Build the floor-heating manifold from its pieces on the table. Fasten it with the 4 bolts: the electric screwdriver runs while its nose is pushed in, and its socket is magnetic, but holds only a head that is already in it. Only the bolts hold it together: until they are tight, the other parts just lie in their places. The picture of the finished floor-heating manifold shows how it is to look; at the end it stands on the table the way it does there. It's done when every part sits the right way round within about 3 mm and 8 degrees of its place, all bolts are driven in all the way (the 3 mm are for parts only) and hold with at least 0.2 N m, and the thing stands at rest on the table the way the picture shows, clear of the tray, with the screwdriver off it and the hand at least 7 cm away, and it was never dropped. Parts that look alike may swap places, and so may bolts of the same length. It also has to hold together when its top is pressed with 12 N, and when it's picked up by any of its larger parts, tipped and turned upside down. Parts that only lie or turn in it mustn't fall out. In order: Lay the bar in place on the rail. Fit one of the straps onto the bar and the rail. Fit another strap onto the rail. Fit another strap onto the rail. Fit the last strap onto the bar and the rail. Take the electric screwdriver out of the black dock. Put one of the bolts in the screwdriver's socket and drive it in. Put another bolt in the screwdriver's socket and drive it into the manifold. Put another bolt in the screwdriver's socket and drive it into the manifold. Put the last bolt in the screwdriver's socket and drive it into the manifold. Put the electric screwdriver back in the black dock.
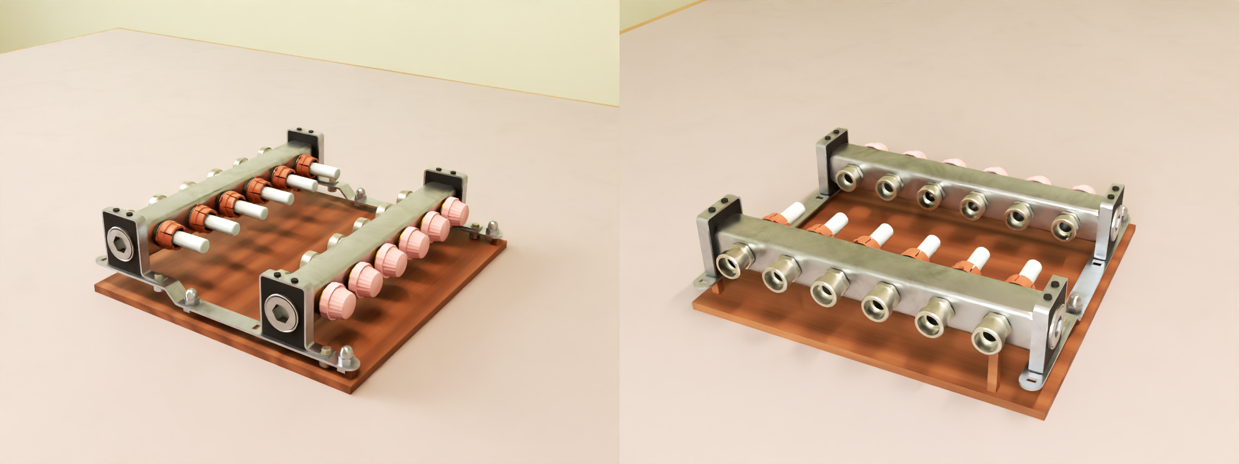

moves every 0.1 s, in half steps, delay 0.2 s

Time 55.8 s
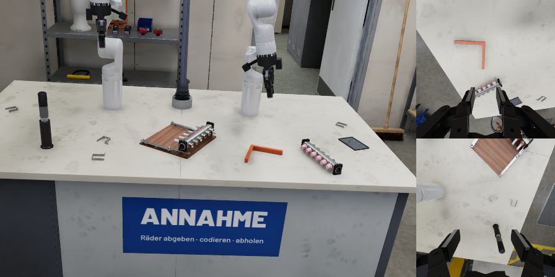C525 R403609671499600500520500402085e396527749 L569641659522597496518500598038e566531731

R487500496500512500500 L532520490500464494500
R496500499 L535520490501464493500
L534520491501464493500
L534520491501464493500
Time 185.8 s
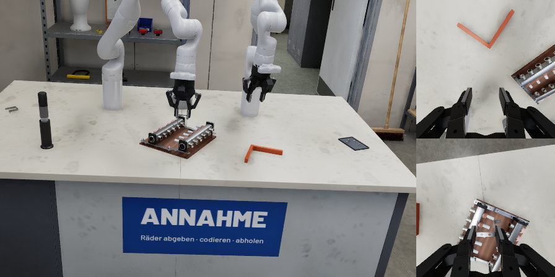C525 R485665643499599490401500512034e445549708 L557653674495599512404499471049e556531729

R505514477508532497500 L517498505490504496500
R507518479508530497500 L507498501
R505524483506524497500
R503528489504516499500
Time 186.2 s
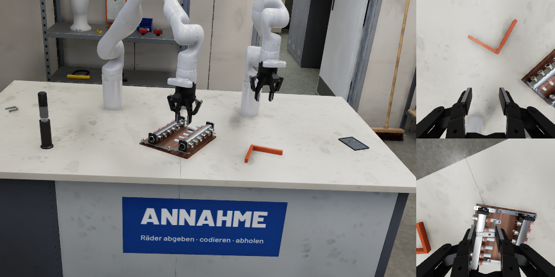C525 R486668638499600497407500536034e449555702 L565653677500600499402500478049e559529741

R499526493501508499500
R500518497
R500510500
R501504501500500500500
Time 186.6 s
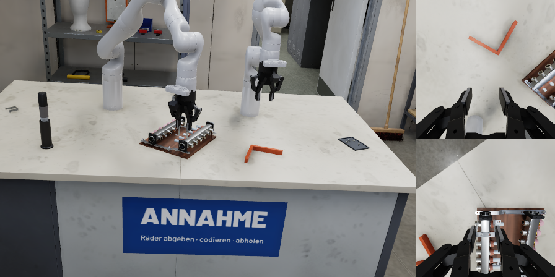C525 R487673635500600501412499547034e451560697 L565653677500600499402500478049e559528741

hold
R500500500
hold
hold
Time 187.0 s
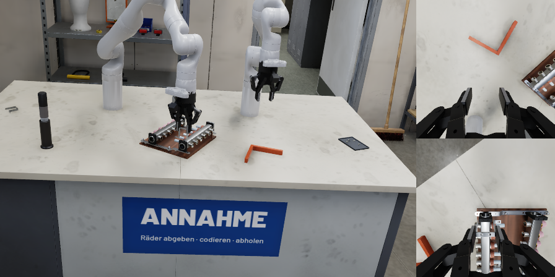C525 R487675635500600501412500548034e451560697 L565653677500600499402500478049e559529741

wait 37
R501502501
R501506501
R500508503501500499500
R500510503
R499508499
R500508500
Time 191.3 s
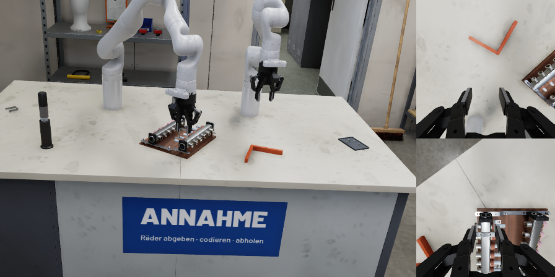C525 R487676636500600501412500547034e451561696 L565653677500600499402500478049e559529741

R497508500
R499508501
hold
hold
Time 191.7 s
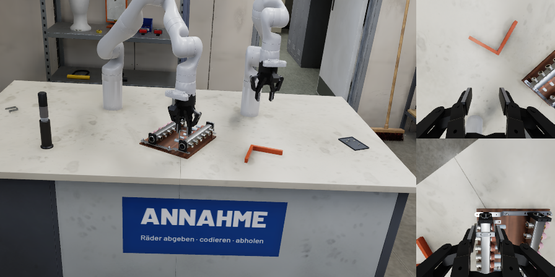C525 R487677636501600501412500548034e451561696 L565653677500600499402500478049e559529741

hold
R500500500
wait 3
R500506500
R500512500
R500524500
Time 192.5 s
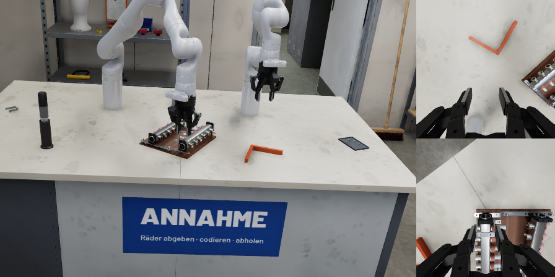C525 R487678636501600501412500548034e451561696 L565653677500600499402500478049e559529741

R500530500
R500530500
R500524497
R500518497
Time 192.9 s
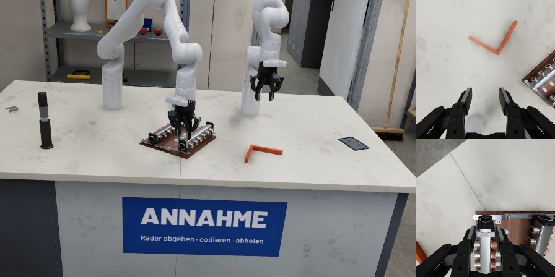C525 R487684636501600501412500547034e453564694 L565653677500600499402500478049e559529741

R500514500
R501506501
R501506501
hold
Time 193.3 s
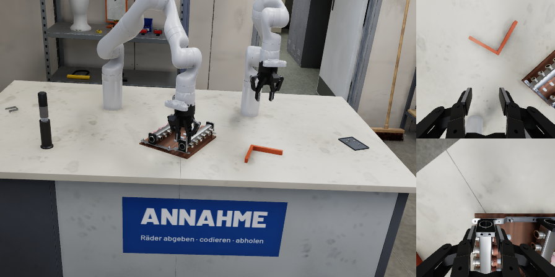C525 R487687635501600501412500548034e453565693 L565653677500600499402500478049e559529741

R501502501
hold
R500502503
hold
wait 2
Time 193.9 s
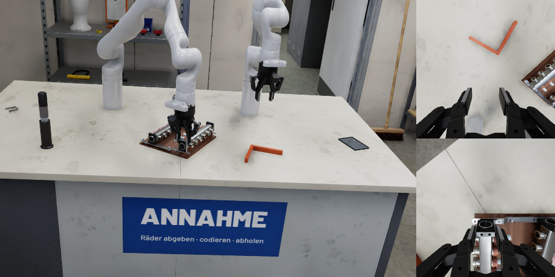C525 R487687636501600501412500548034e453565693 L565653677500600499402500478049e559529741

R500500503
hold
R501500501
R500500500
R501502499
hold
R500502500
hold
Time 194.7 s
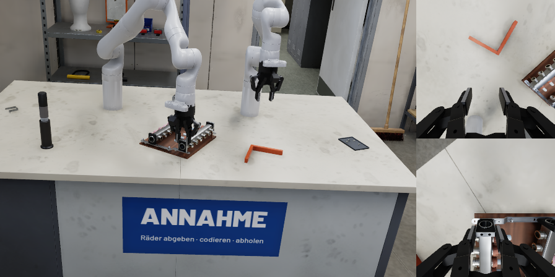C525 R487688636501600501412500547034e453565693 L565653677500600499402500478049e559529741

R501502501
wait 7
R503502500500500500515
R501502501500500500509
hold
hold
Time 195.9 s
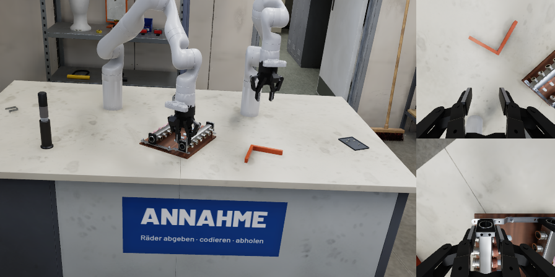C525 R487688636500600501412500548034e454565693 L565653677500600499402500478049e559529741

hold
hold
R500498497
hold
R499496499
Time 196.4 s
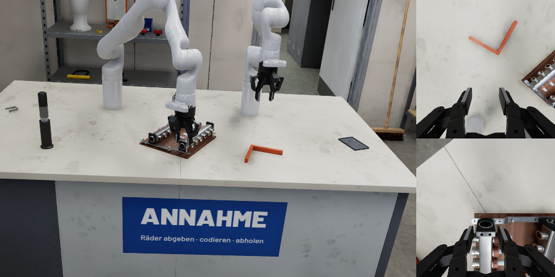C525 R487688636500600501412500548044e454566693 L565653677500600499402500478049e559529741

R499490499
R500480500
R500468500
R500458503
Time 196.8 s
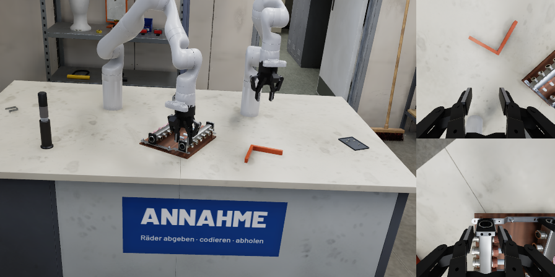C525 R487687636500600501412500548044e454565693 L565653677500600499402500478049e559529741

R499450501
R499446501
R499448499
R501458499
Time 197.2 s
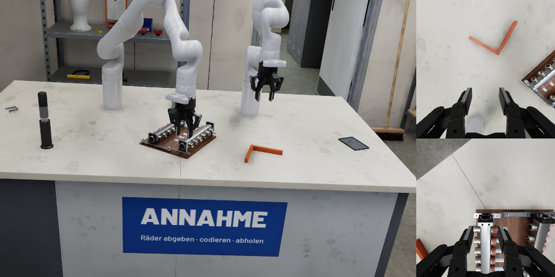C525 R487677636501600501412500548044e451560697 L565653677500600499402500478049e559529741

R500472500
R500486500
hold
R500498500
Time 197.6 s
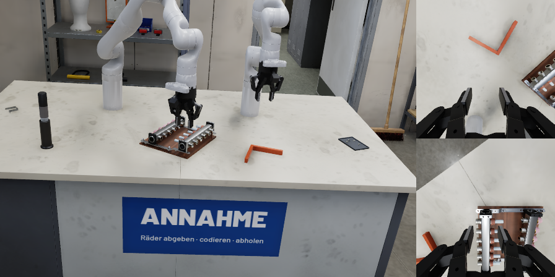C525 R487670636501600501412500548044e450559698 L565653677500600499402500478049e559529741

hold
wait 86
R497500500 L499500499
R489500500 L490496496503498500500
R475500500500500500505 L479492490507494501500
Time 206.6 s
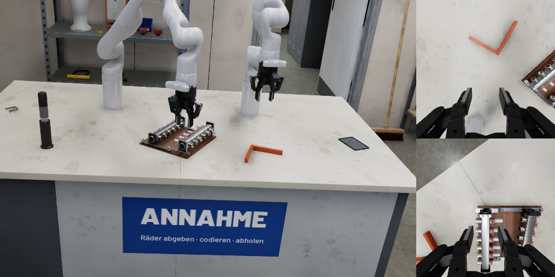C525 R487669636500600501412500548044e449558698 L565653677500600499402500478049e559529741

R448504499500502500500 L457486478513488504500
R428506499500504500500e470476507 L437478467518484507500
R411508505500506500500 L422472460523480508500
R410506512 L417468459526478508500
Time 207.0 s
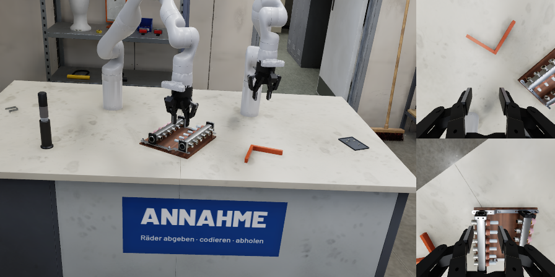C525 R482669636500600501412500548048e447556698 L561651674499600504404500473049e558529737

R403508514500504500500 L415468456526478511500
R401510518500504500500 L415468456524476512500
R404508524500504500500 L417470456526476514500
R403508525499504501500 L417470456524478515500
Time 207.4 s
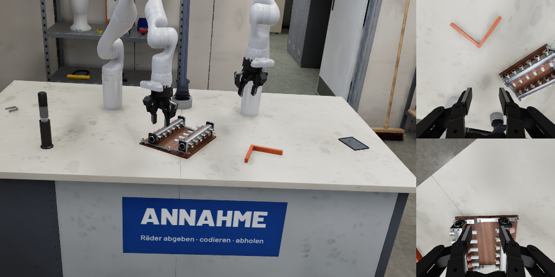C525 R462671638501600501414500551049e438550700 L544644666491598519409500459049e552534722

R407506527499504501500 L420470456523478517500
R406508528500506500500 L416468457523476517500e481546428
R404508527 L417468456523476517500
R401508527501504501500 L415466456521476518500
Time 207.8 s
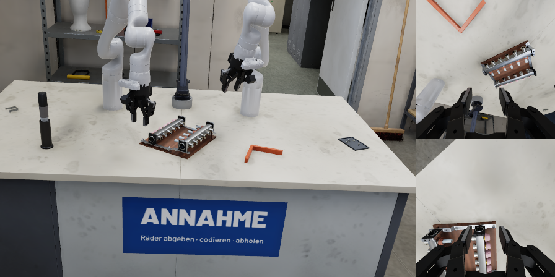C525 R442673643500600501415500553049e428544704 L527638657478592533417500445049e547543706

R401508529501504501500 L417466453520476520500
R403508534500506500500 L416466451519478521500
R406508534 L420470453517478520500
R408508534499504501500 L429472458514478520500
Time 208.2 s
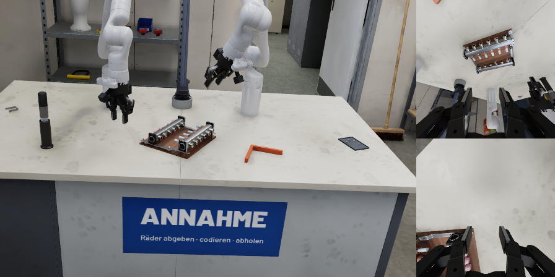C525 R422675650501600501417500556049e418540706 L509630648462583541427500431049e544553693

R406508534500506503500 L447480468512484517500
R406508534 L466488481507490513500
R406506534500504500500 L484494490
R408508536500504500500
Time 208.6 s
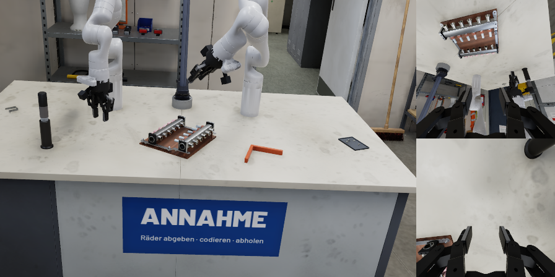C525 R402677657500600501419500559049e409537708 L495625640447573543437500422049e545562683

R408510536500506500500
R407512538
R409510539500504500500
R411510542500506500500
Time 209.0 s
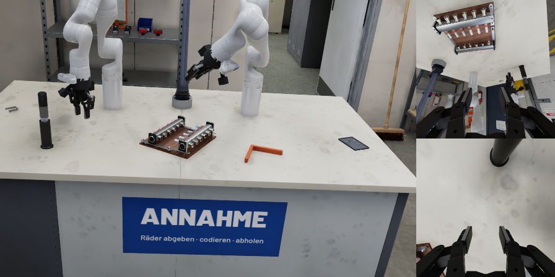C525 R380679666501600501421500562049e397536709 L493624638444571543439500421049e545563682

R413510543
R410510543500504503500
R411508545501504501500
R411508545500506500500
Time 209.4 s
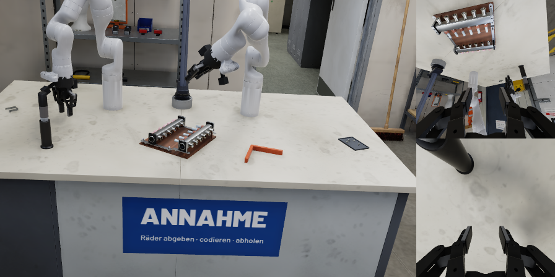C525 R361681674501600501423500564049e387536710 L493624638444571543439499421049e545562682

R411510545500506500500
R413510546
R413506546500504500500
R414502548499506501500
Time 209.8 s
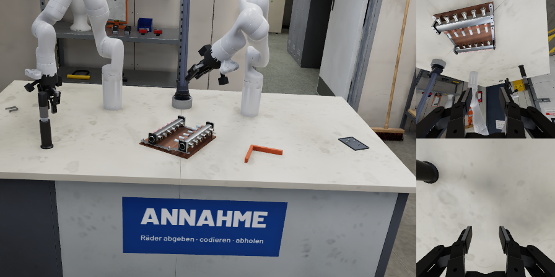C525 R345683683501600501425500566049e379537711 L493624638444571543439499421049e545562682

R417506550
R414508551501504501500
R413510552501506501500
R416510552
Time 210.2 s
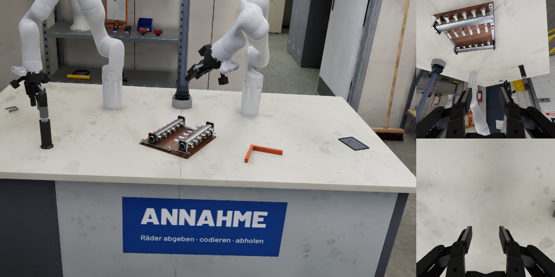C525 R327684693501600500427500568049e368539713 L493624638444571543439499421049e545562682

R417510553500504500500e445520511
R420508553500504500500
R423508556500506500500
R427510560
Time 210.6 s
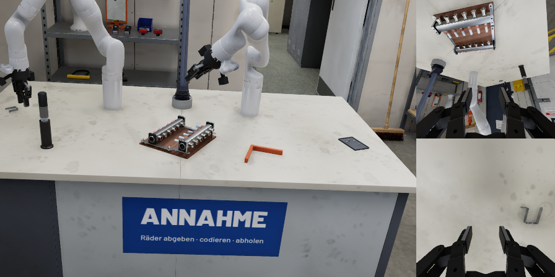C525 R310686704501600501429500571049e356543715 L493624638444571543439499421049e545562682

R433514560500504500500
R438514554
R457520539499502501500
R473526524
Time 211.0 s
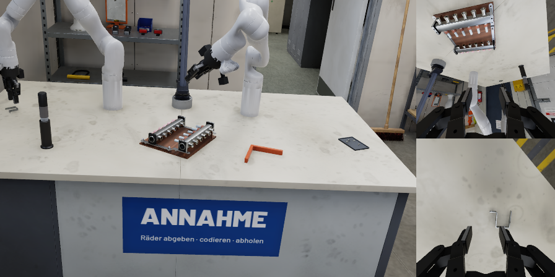C525 R294688717501600501432500573049e344547720 L493624638444571543439499421049e545562682

R490522510
R496514504
R500506500
hold
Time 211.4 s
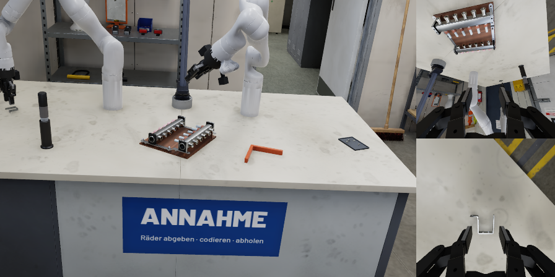C525 R288693723501600500432500574049e337551723 L493624638444571543439499421049e545562682

hold
hold
hold
hold
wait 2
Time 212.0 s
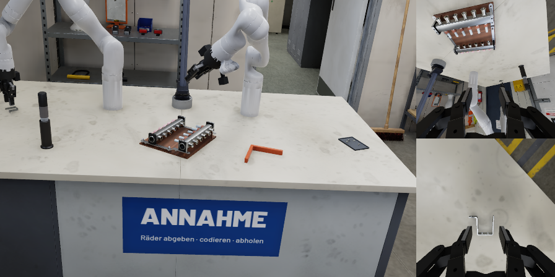C525 R288694723500600500432500574049e337552723 L493624638444571543439499421049e545563682

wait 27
R500502500
R500506500
R501510499
R501518499
R500526497501500499500
R501528499
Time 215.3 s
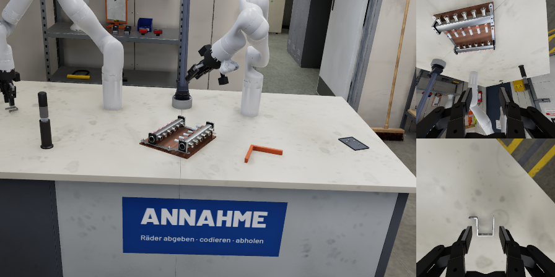C525 R288695723500600500432500574049e336552723 L493624638444571543439499421049e545562682

R500520497500500500500
R500512500
hold
R500502500
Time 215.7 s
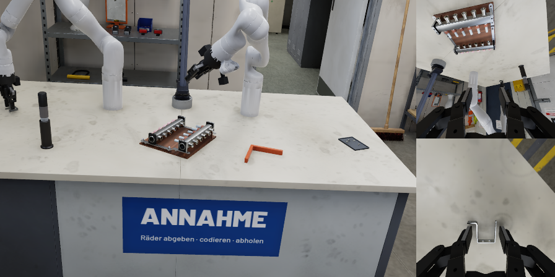C525 R288699723501600501432500574049e333555721 L493624638444571543439499421049e545562682

R500500500500500500460
R500500500500500500460
R500500500500500500460
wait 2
R500500500500500500465
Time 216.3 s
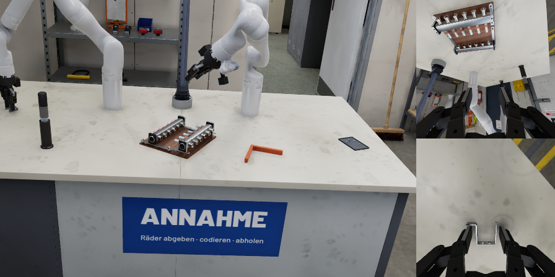C525 R288700723501600501432500574049e333555721 L493624638444571543439499421049e545562682

R500500500
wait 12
R500494500
R499484501
R497468500
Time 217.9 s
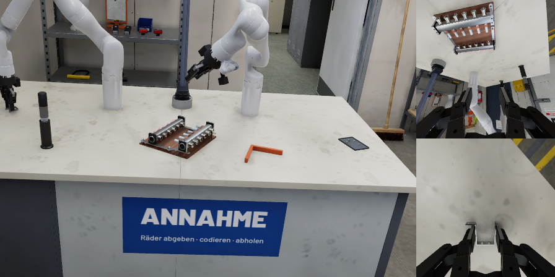C525 R288700723501600501432500574035e333555721 L493624638444571543439499421049e545562682

R501458499
R511454491501502499500
R524458484503506497500
R548464468504510496500
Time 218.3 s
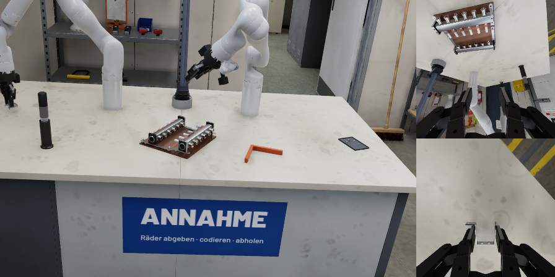C525 R288693723501600501433500574035e338551722 L493624638444571543439499421049e545563682

R567468457507514493500
R579470451508518491500
R581472451507520490500
R586472449507520490500
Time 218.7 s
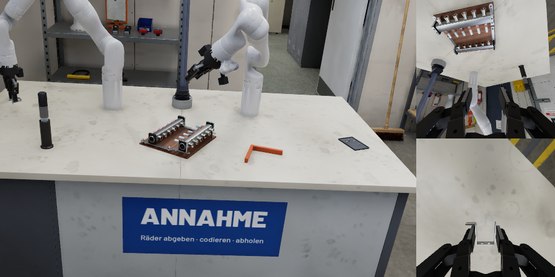C525 R297687717504600503438500578035e346547718 L493624638444571543439499421049e545563682

R587472448507520490500
R590472451506518489500
R589472455506518489500
R590470457506520489500
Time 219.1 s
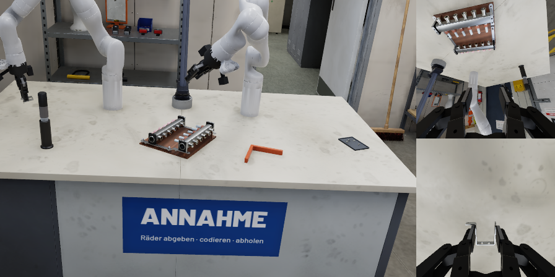C525 R315680706511599507450500587035e359543712 L493624638444571543439500421049e545563682

R591470461506520489500
R591472461504520490500
R590472459503520489500
R593474459503518489500
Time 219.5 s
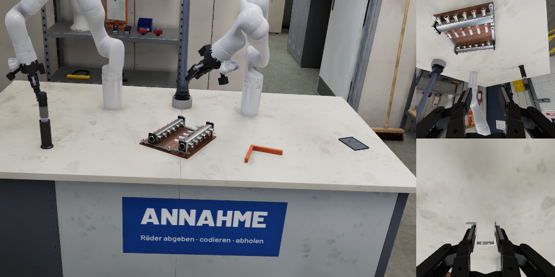C525 R334674697519598508463499593035e370539711 L493624638444571543439500421049e545563682

R591474461503518489500
R591474461503520489500
R590472462501520487500
R593472462501520487500
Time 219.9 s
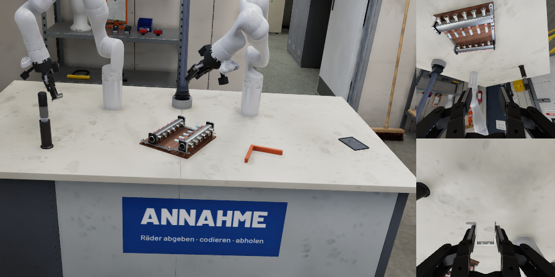C525 R355668687528596507478499598035e381536714 L493624638444571543439500421049e545563682

R593472465501518487500
R593474465501518487500
R592476464500520489500
R594476464500520489500
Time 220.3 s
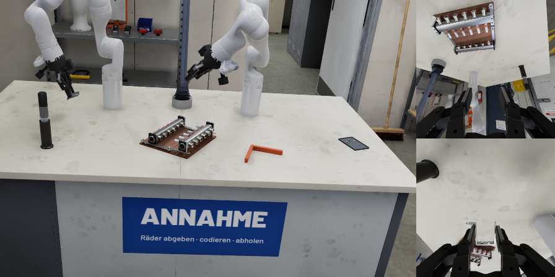C525 R372663680536593504491499600035e386534716 L493624638444571543439500421049e545563682

R596474465498520487500
R597474466498520487500
R596472468498520487500
R594472469498518487500
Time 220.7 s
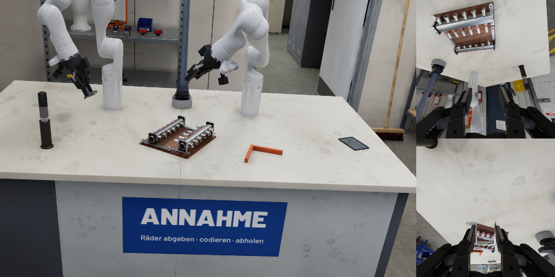C525 R392657672543590499505499600035e392532721 L493624638444571543439500421049e545563682

R592470469497520489500
R593468471497520489500
R596466471494520489500
R596468473494520489500
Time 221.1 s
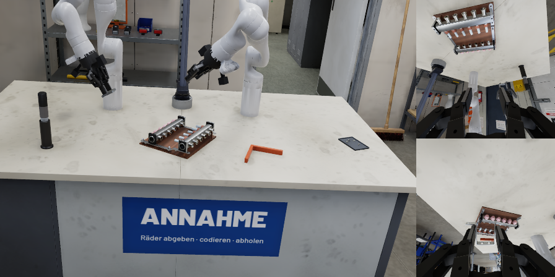C525 R412652665550586491519499598035e396530727 L493624638444571543439500421049e545563682

R596470473496520490500
R594472475496520490500
R594474475494520489500
R594472478494520489500
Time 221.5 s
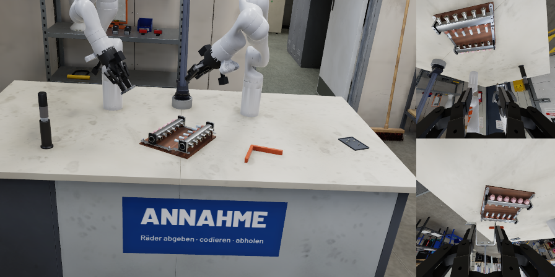C525 R432645659554582482533499594035e399529734 L493624638444571543439500421049e545563682

R596468479494520489500
R597466480493520490500
R596468482493520490500
R595472483491520492500
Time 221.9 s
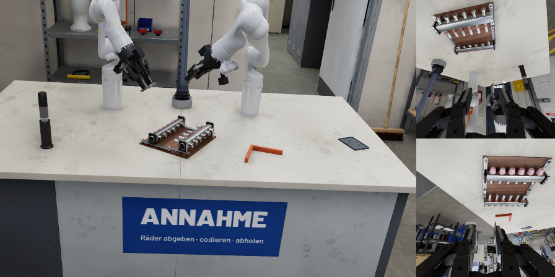C525 R452639654557577471547499589035e400528738 L493624638444571543439500421049e545563682

R590480485491518492500
R578494484494512494500
R556508482496508496500
R535512484
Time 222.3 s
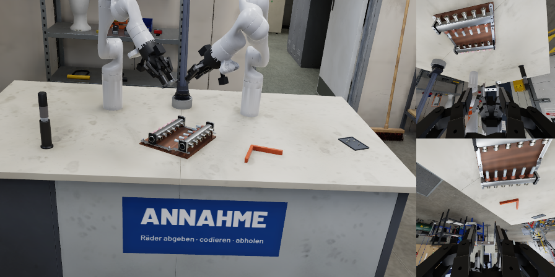C525 R472634650557572460558499581035e402528740 L493624638444571543439500421049e545563682

R517512488
R506506491
hold
hold
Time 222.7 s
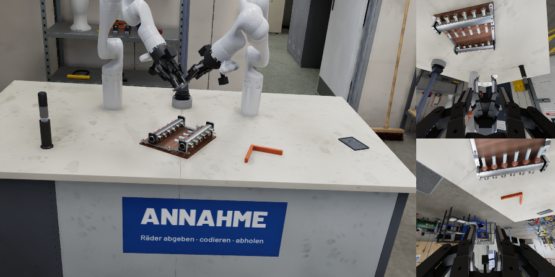C525 R481636647557570457561499579035e406529734 L493624638444571543439499421049e545562682

hold
hold
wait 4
L499504501
L496508504
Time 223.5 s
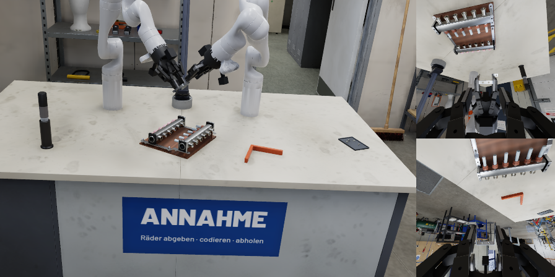C525 R481636647557570457561499579035e406529734 L493624638444571543439499421049e545562682

L489516509500500497500
L480524514
L478530517499498499500
L479528516
